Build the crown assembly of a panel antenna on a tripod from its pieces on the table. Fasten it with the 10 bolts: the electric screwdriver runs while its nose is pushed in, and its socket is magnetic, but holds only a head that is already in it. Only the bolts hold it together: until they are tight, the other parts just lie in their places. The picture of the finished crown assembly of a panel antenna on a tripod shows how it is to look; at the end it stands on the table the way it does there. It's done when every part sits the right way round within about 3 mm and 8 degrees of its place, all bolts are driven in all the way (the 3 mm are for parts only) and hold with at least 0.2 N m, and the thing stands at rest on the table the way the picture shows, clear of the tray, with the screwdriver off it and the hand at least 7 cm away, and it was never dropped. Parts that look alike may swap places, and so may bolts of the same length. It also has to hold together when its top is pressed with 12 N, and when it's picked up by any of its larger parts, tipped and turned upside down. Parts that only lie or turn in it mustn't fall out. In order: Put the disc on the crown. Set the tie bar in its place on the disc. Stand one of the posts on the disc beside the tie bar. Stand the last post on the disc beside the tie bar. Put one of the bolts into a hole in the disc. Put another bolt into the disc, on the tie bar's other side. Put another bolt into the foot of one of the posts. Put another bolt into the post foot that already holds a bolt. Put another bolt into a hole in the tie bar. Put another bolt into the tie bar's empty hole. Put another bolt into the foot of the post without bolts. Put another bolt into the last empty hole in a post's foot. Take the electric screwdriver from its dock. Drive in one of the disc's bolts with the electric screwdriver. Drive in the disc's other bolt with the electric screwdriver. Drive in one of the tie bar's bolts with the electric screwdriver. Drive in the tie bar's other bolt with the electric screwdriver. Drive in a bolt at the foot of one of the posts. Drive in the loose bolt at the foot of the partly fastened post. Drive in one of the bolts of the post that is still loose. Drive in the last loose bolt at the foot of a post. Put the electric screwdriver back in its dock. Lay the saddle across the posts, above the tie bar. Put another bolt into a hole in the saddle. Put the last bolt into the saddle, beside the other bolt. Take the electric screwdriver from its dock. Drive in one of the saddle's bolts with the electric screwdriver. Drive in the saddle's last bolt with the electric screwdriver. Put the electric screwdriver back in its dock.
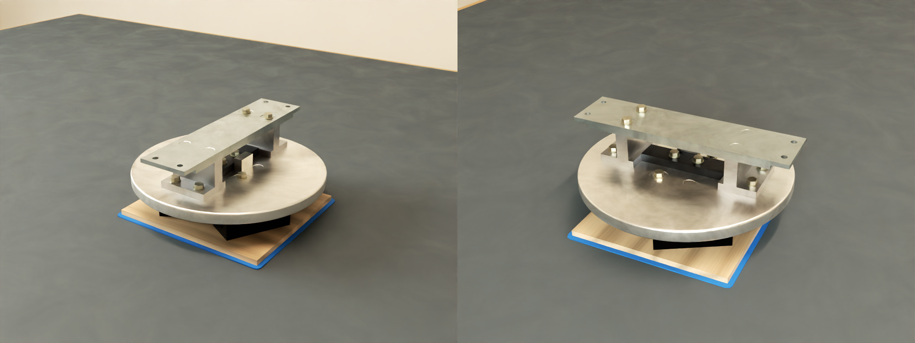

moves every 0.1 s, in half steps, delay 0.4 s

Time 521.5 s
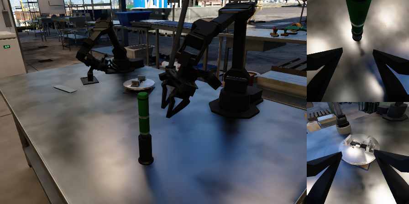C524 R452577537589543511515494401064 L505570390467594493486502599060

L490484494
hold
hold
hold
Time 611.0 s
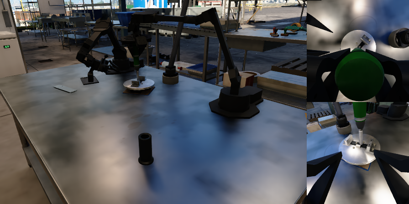C524 R452577538590543512515495401064 L475561541492595529595499530030

hold
hold
L497510497498500499500
hold
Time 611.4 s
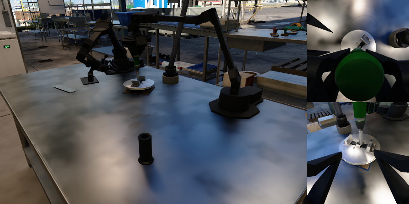C524 R452577538590543512515495401064 L475561541492595529595499530030

L497510497
L497510497
hold
L497510497
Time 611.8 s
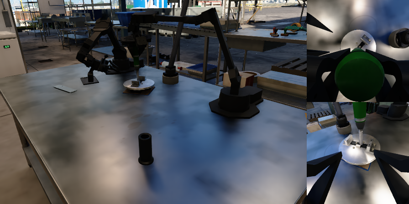C524 R452577538590543512515495401064 L475561541492595529595499531030

hold
L497510497
L497512497
hold
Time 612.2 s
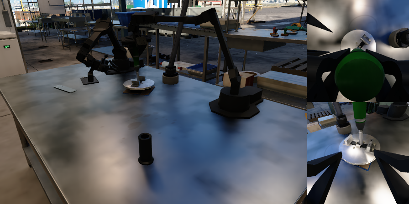C524 R452577538590543512515495401064 L475562541492596529595499531030

hold
hold
hold
L499512496498504499500
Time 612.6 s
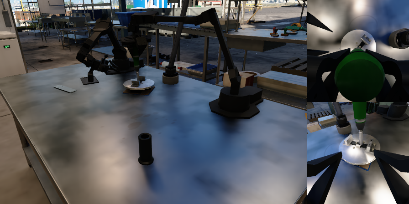C524 R452577538590543512515495401064 L475562541492596528595498533029

hold
hold
hold
hold
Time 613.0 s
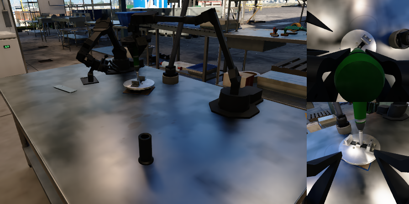C524 R452577538590543512515495401064 L475562541492596528595498532029

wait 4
L498506499
L496486501500500502500
L496468501503500503500
L496460499
L497450495503500505500
L501424485507500511500
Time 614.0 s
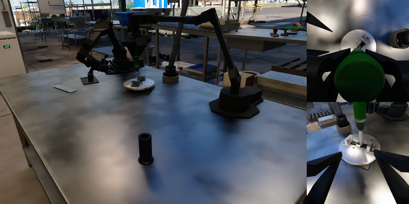C524 R452577538590543512515495401064 L475562541492596528595498532029

L503406470508498515500
L504400450510498518500
L507400433511500522500
L510424428
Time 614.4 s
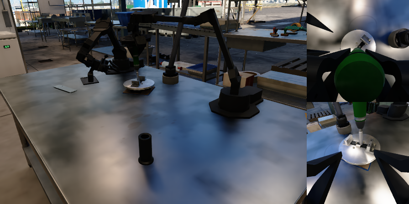C524 R452577538590543512515495401064 L474560541493596528595498531029

L506456437505500513500
L502492467503500505500
L502512491502502501500
L503512505502502501500
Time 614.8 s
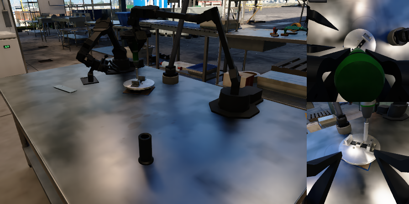C524 R452577538590543512515495401064 L475553535490595530595501531029

L502508508
hold
hold
hold
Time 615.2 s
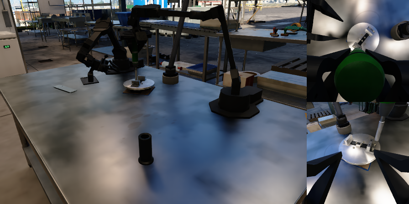C524 R452577538590543512515495401064 L475554527489595530595501531029

hold
hold
L499486506
hold
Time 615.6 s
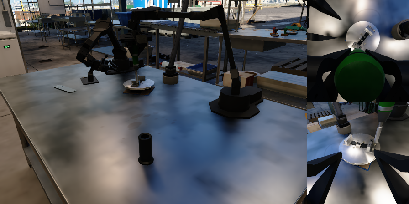C524 R452577538590543512515495401064 L475557527489595530595501531029

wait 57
L499480504
hold
L497484507
L497488507
L497492507503500503500
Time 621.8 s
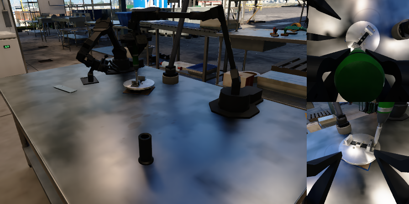C524 R452577538590543512515495401064 L475557527490595530595501531029

L497494505500500502500
L497498505
L497498505
L499492504502502501500
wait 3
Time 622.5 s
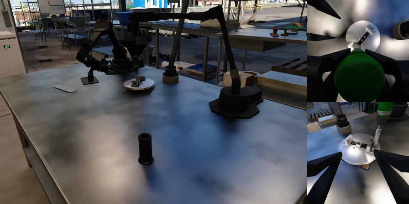C524 R452577538590543512515495401064 L475559527490595529595500531029

hold
hold
hold
hold
hold
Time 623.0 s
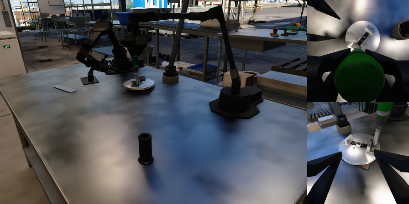C524 R452577538590543512515495401064 L475559528490595530595500530029

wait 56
L498492500500500502500
L497498497
L499500496498500500500
L499504494
L497506495498500499500
L497510495
hold
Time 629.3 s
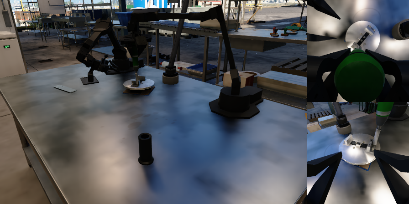C524 R452577538590543512515495401064 L475559528491595530595500530029

L499508496
L500510498
hold
L501512498
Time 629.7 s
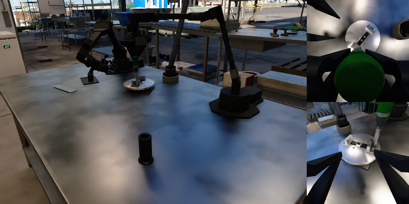C524 R452577538590543512515495401064 L475559528491595529595500530029

L501512494497500497500
L498514492
L498514492497500497500
hold
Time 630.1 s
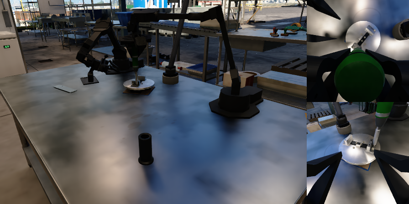C524 R452577538590543512515495401064 L475559528490595530595500530029

L496514493
hold
hold
L505516505
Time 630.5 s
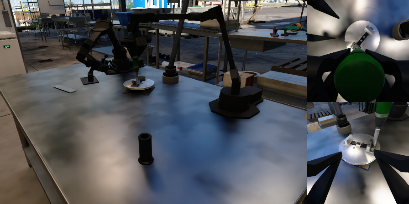C524 R452577538590543512515495401064 L475560528491595529595499531029

L505516503
hold
hold
L504518501
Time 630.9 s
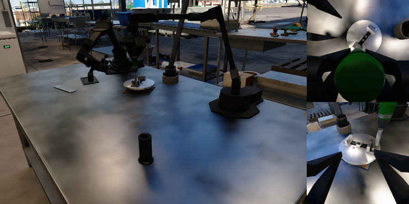C524 R452577538590543512515495401064 L474560527490595529595501530029

hold
hold
L500520492
L498520490495502497500
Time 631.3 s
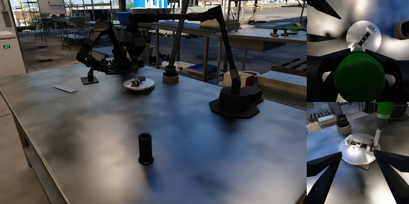C524 R452577538590543512515495401064 L474560528490595530596501530030

L498520490495502497500
hold
hold
L499522494
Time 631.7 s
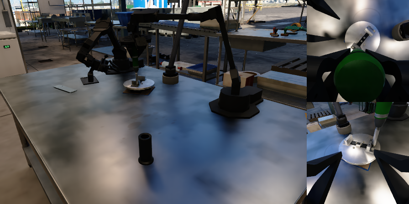C524 R452577538590543512515495401064 L475560528491595530595499531030

hold
L504522501496500493500
hold
L503524495
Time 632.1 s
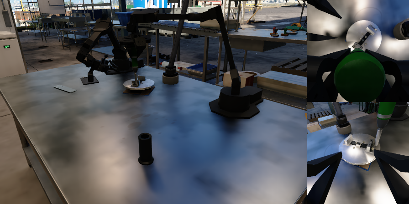C524 R452577538590543512515495401064 L474560527490595529595501530029

hold
hold
L497524488
hold
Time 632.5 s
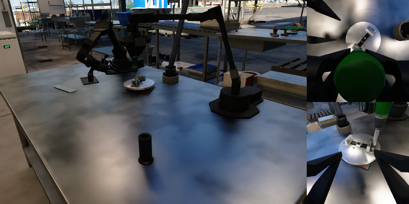C524 R452577538590543512515495401064 L474560529491595530595500530029

hold
L504524493
L501524487
L499524488
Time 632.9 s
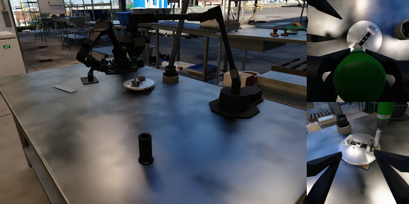C524 R452577538590543512515495401064 L473560528490595530595501530030

L500524490495502495500
hold
L500518492
L500520490
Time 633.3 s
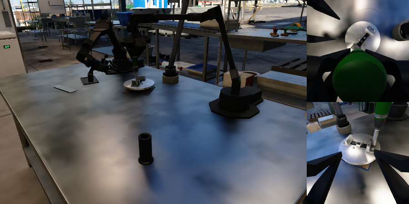C524 R452577538590543512515495401064 L474560529491595530595499531030

hold
hold
hold
hold
